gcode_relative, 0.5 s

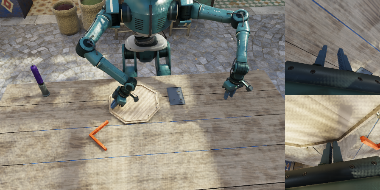R 446 -251 38, -2 -54 -84, 100 2 -4, 6. L 494 421 113, 0 0 -100, 34 -94 0, 30. Base. Camera 1289 -153 1064, -66 6 -75, 9 100 0

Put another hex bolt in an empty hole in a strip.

T1 G91 G1 X0.0 Y-0.2 Z-3.4 A0.0 B0.0 C0.0 S0.0
